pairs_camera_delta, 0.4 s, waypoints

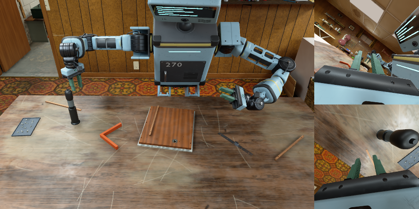R -432 -95 1310, 1 83 56, -56 47 -68, 36. L 310 -58 1152, -88 -26 -40, 2 -85 52, 28. Base. Camera 1587, 0 -83 -56

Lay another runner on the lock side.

R: position x=-62 y=+13 z=+45 rotation rx=-0.2 ry=-7.8 rz=-5.0 grip=-4 | L: position x=+0 y=+0 z=+0 rotation rx=+0.0 ry=+0.0 rz=+0.1
